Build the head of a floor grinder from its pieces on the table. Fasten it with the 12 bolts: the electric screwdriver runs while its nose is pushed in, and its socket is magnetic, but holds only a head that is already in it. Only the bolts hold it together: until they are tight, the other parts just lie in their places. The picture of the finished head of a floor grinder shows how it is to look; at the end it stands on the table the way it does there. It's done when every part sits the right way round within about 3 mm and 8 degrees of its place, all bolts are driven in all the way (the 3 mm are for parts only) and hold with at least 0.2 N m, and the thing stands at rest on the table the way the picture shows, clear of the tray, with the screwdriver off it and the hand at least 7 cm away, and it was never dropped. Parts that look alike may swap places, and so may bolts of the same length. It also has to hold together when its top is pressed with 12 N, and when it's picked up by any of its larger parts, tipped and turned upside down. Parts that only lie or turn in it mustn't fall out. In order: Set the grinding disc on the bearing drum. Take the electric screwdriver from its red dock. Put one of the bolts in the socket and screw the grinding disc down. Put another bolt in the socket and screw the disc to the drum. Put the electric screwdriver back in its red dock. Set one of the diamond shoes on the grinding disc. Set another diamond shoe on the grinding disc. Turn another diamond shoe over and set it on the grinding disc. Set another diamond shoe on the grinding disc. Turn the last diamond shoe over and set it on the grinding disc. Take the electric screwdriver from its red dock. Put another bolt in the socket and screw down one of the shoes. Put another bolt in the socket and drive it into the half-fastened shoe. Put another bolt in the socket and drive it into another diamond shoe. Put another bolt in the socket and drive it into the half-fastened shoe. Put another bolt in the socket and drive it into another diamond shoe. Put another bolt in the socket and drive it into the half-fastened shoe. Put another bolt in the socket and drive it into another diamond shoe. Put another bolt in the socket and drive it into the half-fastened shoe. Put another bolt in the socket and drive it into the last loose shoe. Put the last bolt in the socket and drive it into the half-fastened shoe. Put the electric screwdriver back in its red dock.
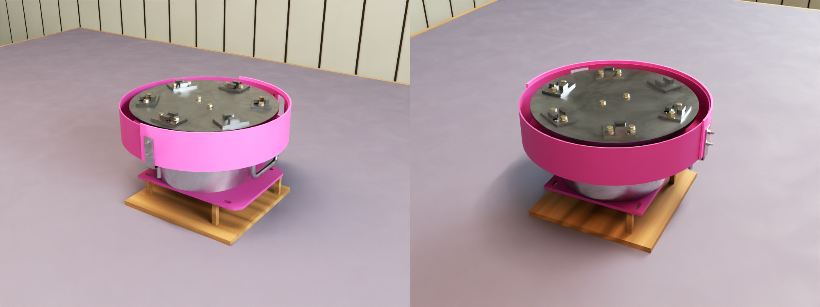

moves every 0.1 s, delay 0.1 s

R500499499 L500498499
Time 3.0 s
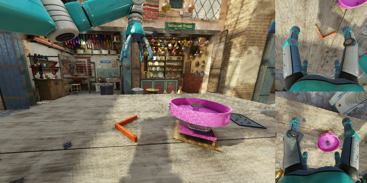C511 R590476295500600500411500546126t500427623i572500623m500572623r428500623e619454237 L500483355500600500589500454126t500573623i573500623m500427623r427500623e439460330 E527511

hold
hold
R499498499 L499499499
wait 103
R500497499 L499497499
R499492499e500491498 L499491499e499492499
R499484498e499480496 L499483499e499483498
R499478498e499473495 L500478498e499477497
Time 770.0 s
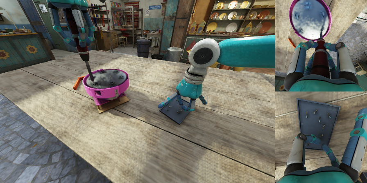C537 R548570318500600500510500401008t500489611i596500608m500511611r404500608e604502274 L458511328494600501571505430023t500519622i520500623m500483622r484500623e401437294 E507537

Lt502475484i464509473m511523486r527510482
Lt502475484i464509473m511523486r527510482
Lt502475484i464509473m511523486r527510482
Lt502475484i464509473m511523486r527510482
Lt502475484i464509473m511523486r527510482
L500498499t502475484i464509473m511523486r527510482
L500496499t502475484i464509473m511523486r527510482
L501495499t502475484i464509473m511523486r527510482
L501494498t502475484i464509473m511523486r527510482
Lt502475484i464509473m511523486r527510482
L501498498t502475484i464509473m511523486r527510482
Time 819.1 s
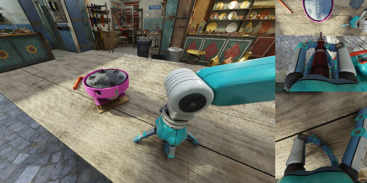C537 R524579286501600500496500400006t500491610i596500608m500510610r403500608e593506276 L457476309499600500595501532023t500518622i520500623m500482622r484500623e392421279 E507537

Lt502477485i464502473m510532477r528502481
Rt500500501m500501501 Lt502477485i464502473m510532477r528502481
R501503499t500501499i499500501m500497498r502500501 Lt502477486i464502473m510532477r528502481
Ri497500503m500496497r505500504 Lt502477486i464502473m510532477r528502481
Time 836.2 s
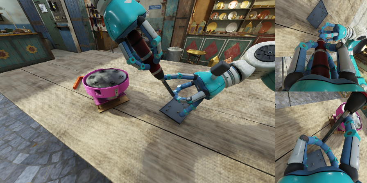C537 R531548306416554501512518598000t500495610i575500622m500506610r424500622e608531242 L510518307560580495558462572023t500518622i520500623m500482622r484500623e411447302 E507537

L500497500487482500500t502478487m509533476
L500497500483477500500t502478487m509533476
L500497499484479500500t502478487m509533476
L500498499495493500500t502478487m509533476
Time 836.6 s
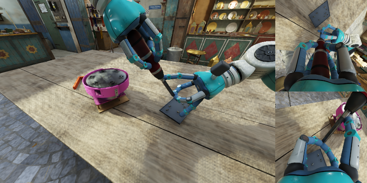C537 R531548306416554501512518598000t500495610i575500622m500506610r424500622e608531242 L510518307561579494538477589023t500518622i520500623m500482622r484500623e412446302 E507537

L501499499504504500500t502478487m509533476
L501499499503503500500t502478487m509533476
L500498499499498500500t502478487m509533476r528499482
Lt502478487m509533476r528499482
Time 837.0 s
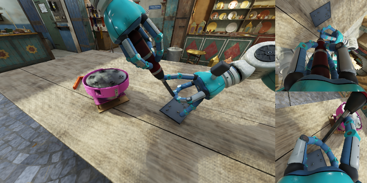C537 R531548306416554501512518598000t500495610i575500622m500506610r424500622e609531242 L510518307561579495534480592023t500518622i520500623m500482622r484500623e412445302 E507537

Lt502478487m509533476r528499482
Lt502478487m509533476r528499482
Lt502478487m509533476r528499482
Lt502478487m509533476r528499482
Lt502478487i463499472m509533476r528499482
Lt502478487i463499472m509533476r528499482
Lt502478487i463499472m509533476r528499482
Lt502478487i463499472m509533476r528499482
Lt502478487i463499472m509533476r528499482
Lt502478487i463499472m509533476r528499482
Lt502478487i463499472m509533476r528499482
L500498499497496500500t502478487i463499472m509533476r528499482
Rt500506496 L500498499493491500500t502478487i463499472m509533476r528499482
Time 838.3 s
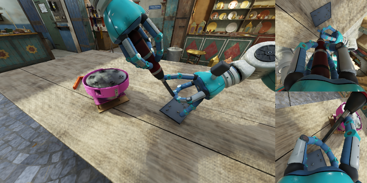C537 R531548306416554501512518598000t500495610i575500622m500506610r424500622e609531242 L510518307561579495533481593023t500518622i520500623m500482622r484500623e412445302 E507537

L500498499488484500500t502478487i463499472m509533476r528499482
L500498500483477500500t502478487i463499472m509533476r528499482e505490499
L500498500479473500500t502478487i463499472m509533476r528499482
L500499499478472500500t502478487i463499472m509533476r528499482
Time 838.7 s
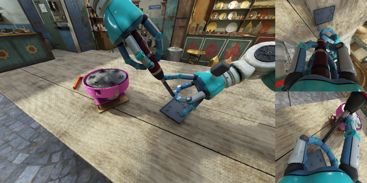C537 R531548306416554501512518598000t500495610i575500622m500506611r424500622e608531242 L510519307562578495510499600023t500518622i520500623m500482622r484500623e413443302 E507537

L499499499479472500500t502478487i463499472m509533476r528499482
L499497500479473500500t502478487i463499472m509533476r528499482
L500497500479474500500t502478487i463499472m509533476r528499482
L500497500481475501500t502478487i463499472m509533476r528499482
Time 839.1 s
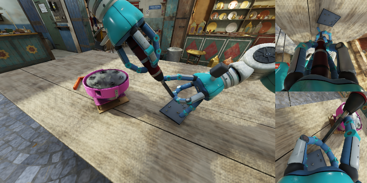C537 R531549306415553501512518598000t500495610i575500622m500506611r424500622e608531242 L510519307564577496469530590023t500518622i520500623m500482622r484500623e415439301 E507537

L500498499491487500500t502478487i463499472m509533476r528499482
Rm500488490 L500498499502502500500t502478487i463499472m509533476r528499482
L499498499501502500500t502478487i463499472m509533476r528499482
L499498500495493500500t502478487i463499472m509533476r528499482
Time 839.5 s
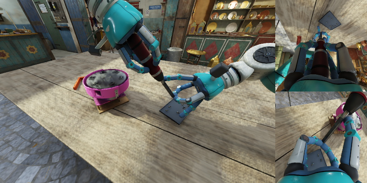C537 R531549306416554501512517598000t500495610i575500622m500506611r424500622e608531242 L510520308564577497452542577023t500518622i520500623m500482622r484500623e418435300 E507537

L500497499496494500500t502478487i463499472m509533476r528499482
L501497498501502500500t502478487i463499472m509533476r528499482
L500497499503504499500t502478487i463499472m509533476r528499482
Lt502478487i463499472m509533476r528499482
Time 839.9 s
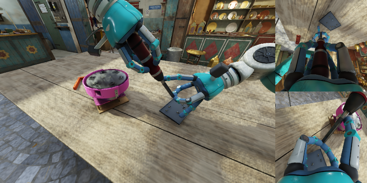C537 R531549306416554501512517598000t500495610i575500622m500506611r424500622e608531242 L510519308564577497449545574023t500518622i520500623m500482622r484500623e418435300 E507537

Lt502478487i463499472m509533476r528499482
Lt502478487i463499472m509533476r528499482
Lt502478487i463499472m509533476r528499482
Lt502478487i463499472m509533476r528499482
L500498499t502478487i463499472m509533476r528499482
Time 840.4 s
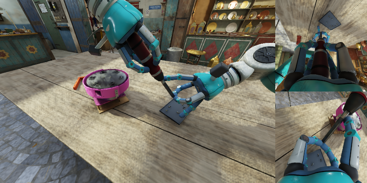C537 R531549306416554501512517598000t500495610i575500622m500506611r424500622e608531242 L510519308564577497451544575023t500518622i520500623m500482622r484500623e418435300 E507537

Lt502478487i463499472m509533476r528499482
Lt502478487i463499472m509533476r528499482
Lt502478487i463499472m509533476r528499482
Lt502478487i463499472m509533476r528499482
Lt502478487i463499472m509533476r528499482
Lt502478487i463499472m509533476r528499482
L499497499t502478487i463499472m509533476r528499482
L499497499496494500500t502478487i463499472m509533476r528499482
L499498499489486500500t502478487i463499472m509533476r528499482
L500498499484479500500t502478487i463499472m509533476r528499482
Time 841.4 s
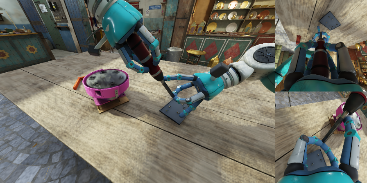C537 R531548306416554501512518598000t500495610i575500622m500506611r424500622e608531242 L510520308564577497448546572023t500518622i520500623m500482622r484500623e419434299 E507537

L499498499481475500500t502478487i463499472m509533476r528499482
L500498499t502478487i463499472m509533476r528499482
L501499499501502500500t502478487i463499472m509533476r528499482
Lt502478487i463499472m509533476r528499482
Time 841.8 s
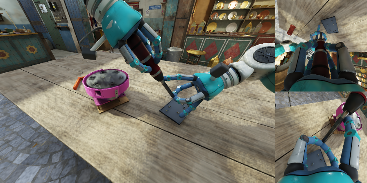C537 R531549306416554501512517598000t500495610i575500622m500506611r424500622e608531242 L510520308564577499431559543023t500518622i520500623m500482622r484500623e422430298 E507537

L500498499500500500500t502478487i463499472m509533476r528499482
L500497498499497500500t502478487i463499472m509533476r528499482
Lt502478487i463499472m509533476r528499482
Rt500505496 Lt502478487i463499472m509533476r528499482
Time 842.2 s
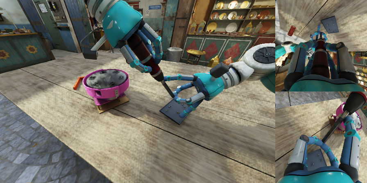C537 R531549306416554501512518598000t500495610i575500622m500506611r424500622e608531242 L510520308564577499432558546023t500518622i520500623m500482622r484500623e422430298 E507537

Lt502478487i463499472m509533476r528499482
Lt502478487i463499472m509533476r528499482
Lt502478487i463499472m509533476r528499482
Lt502478487i463499472m509533476r528499482
Lt502478487i463499472m509533476r528499482
Lt502478487i463499472m509533476r528499482
Lt502478487i463499472m509533476r528499482
Lt502478487i463499472m509533476r528499482
Rm500488489 Lt502478487i463499472m509533476r528499482
Lt502478487i463499472m509533476r528499482
Lt502478487i463499472m509533476r528499482
Lt502478487i463499472m509533476r528499482
Lt502478487i463499472m509533476r528499482
Lt502478487i463499472m509533476r528499482
Lt502478487i463499472m509533476r528499482
Lt502478487i463499472m509533476r528499482
Lt502478487i463499472m509533476r528499482
Lt502478487i463499472m509533476r528499482
Lt502478487i463499472m509533476r528499482
Lt502478487i463499472m509533476r528499482
Lt502478487i463499472m509533476r528499482
Lt502478487i463499472m509533476r528499482
Lt502478487i463499472m509533476r528499482
Lt502478487i463499472m509533476r528499482
Lt502478487i463499472m509533476r528499482
Lt502478487i463499472m509533476r528499482
Lt502478487i463499472m509533476r528499482
Lt502478487i463499472m509533476r528499482
Lt502478487i463499472m509533476r528499482
Lt502478487i463499472m509533476r528498482
Lt502478487i463499472m509533476r528498482
Lt502478487i463499472m509533476r528498482
Lt502478487i463499472m509533476r528498482
Rt500503498m500492493 Lt502478487i463499472m509533476r528498482
R499498499t500501500m500498499 Lt502478487i463499472m509533476r528498482
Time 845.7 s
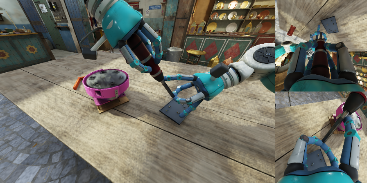C537 R531549306416554501512518598000t500495610i575500622m500506611r424500622e608531242 L510520307564577499432558545023t500518622i520500623m500482622r484500623e423430298 E507537

Rt500499500m500501500 Lt502478487i463499472m509533476r528498482
R499497499t500498500m500502500 Lt502478487i463499472m509533476r528498482
Lt502478487i463499472m509533476r527498482
Lt502478487i463499472m509533476r527498482
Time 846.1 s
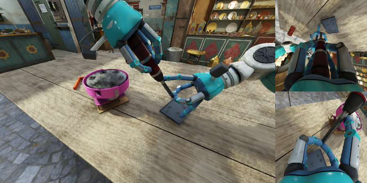C537 R531548306416554501512518598000t500494610i575500622m500508611r424500622e608531242 L510520307564577499432557545023t500518622i520500623m500482622r484500623e423430298 E507537

Rt500497501m500503500 Lt502478487i463499472m509533476r527498482
Rt500496501 Lt502478487i463499472m509533476r528498482
Rt500496500 Lt502478487i463499472m509533476r528498482
Rt500499500m500501500 Lt502478487i463499472m509533476r528498482
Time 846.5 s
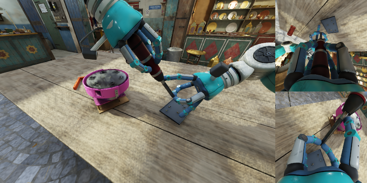C537 R530548306415553501512517598006t500491611i575500622m500510611r424500622e608531242 L510520307564577499432558545023t500518622i520500623m500482622r484500623e423430298 E507537

Rt500499500i510500495r490500495 Lt502478487i463499472m509533476r528498482
Ri514500492r488500493 Lt502478487i463499472m509533476r528498482
R501498499i516500490r489500493 Lt502478487i463499472m509533476r528498482
R503498499i513500490 Lt502478487i463499472m509533476r527498482
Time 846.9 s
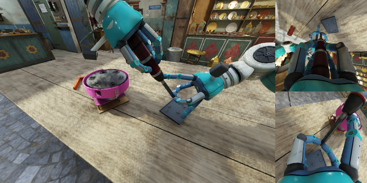C537 R530548306416554501512518598008t500490611i584500618m500511611r414500617e608531242 L510520308564577499432558545023t500518622i520500623m500482622r484500623e423430298 E507537

R507497498i509500493r495500496 L498498499t502478487i463499472m509533476r528498482
R513496498r489500491 L493497499t502478487i463499472m509533476r528498482
R518496499500500499500 L488494499t502478487i463499472m509533476r528498482
R521499501499500496500i502500499 L482491499t502478487i463499472m509533476r527498482
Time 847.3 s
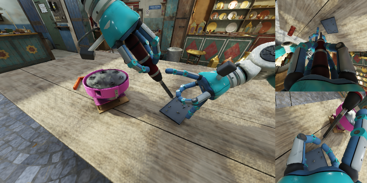C537 R535548306416554501512517598008t500489611i595500610m500511611r411500615e610531241 L508520307564577499432558545023t500518622i520500623m500482622r484500623e421430298 E507537

R520503503499501491500 L477487500t502478487i463499472m509533476r527498482
R515508505498502484500r494500495 L475481502499500503500t502478487i463499472m509533476r527498482
R508512506497502479500r497500497 L474478505499500506500t502478487i463499472m509533476r528498482
R505514508497503475500r497500497 L473479511500500511500t502478486i463499471m509533476r527498482
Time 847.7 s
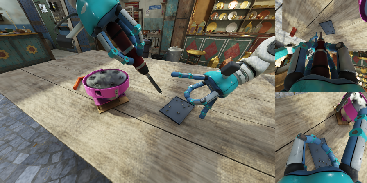C537 R543551307427568500517518597008t500489611i596500609m500511611r406500610e615526243 L498514309562579499430556545023t500518622i520500623m500482622r484500623e409430295 E507537

R504516510498503473500r498500498 L470482517501500516500t502478487i463499472m509533476r527498482
R502516510498503472500r498500498 L465486520501501519500t502478487i463499472m509533476r527498482
R501516509498504472500r498500498 L460490521500500522500t502478487i463499472m509533476r527498482
R501516509499504473500 L459491521500500523500t502478487i463499472m509533476r528498482
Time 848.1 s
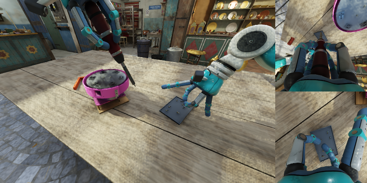C537 R545559312460592500528512595008t500489611i596500609m500511611r407500611e612520254 L483508316541591499419536546023t500518622i520500623m500482622r484500623e404425289 E507537

R502517509499504475500 L462492519501500522500t502478486i463499471m509533476r528498482
R503517508499504479500r498500498 L468494517501500519500t502478486i463499471m509533476r527498482
R502514505500502484500 L475496513501500515500t502478487i463498472m509533476r527498482
R501509502501501491500r498500498 L484499508500500510500t502478487i463498472m509533476r527498482
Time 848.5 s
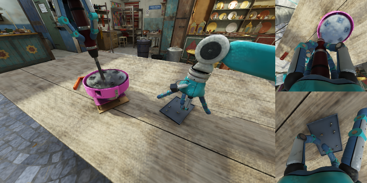C537 R547568316494600499536503593008t500489611i596500609m500511611r408500612e603516265 L467506325512599500412510546023t500518622i520500623m500482622r484500623e407420287 E507537

R501505500500501496500r498500498 L492499504500500506500t502478487i463498472m509533476r528498482
Rr498500498 Lt502478487i463498472m509533476r528498482
Lt502478486i463498471m509534476r527498482
R499498499 Lt502478486i463498471m509534476r527498482
